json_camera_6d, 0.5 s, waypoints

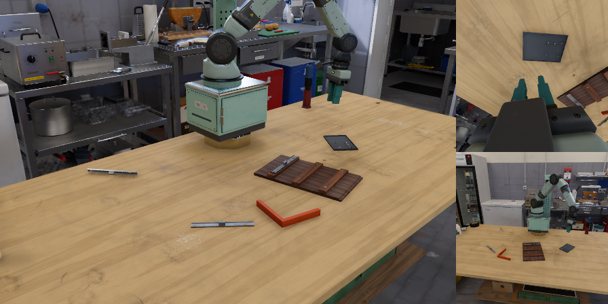R 417 -207 1687, -10 93 36, 32 38 -87, 26. Camera 647, 0 -92 -40
{"arm": {"position": [0.417, -0.207, 1.687], "rotation": [0.942, -0.028, 0.335, 0.321, 0.376, -0.870], "gripper": 0.026}}

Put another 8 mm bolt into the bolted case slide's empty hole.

{"arm": {"position": [0.418, -0.076, 1.682], "rotation": [0.974, 0.035, 0.226, 0.195, 0.388, -0.901], "gripper": 0.026}}
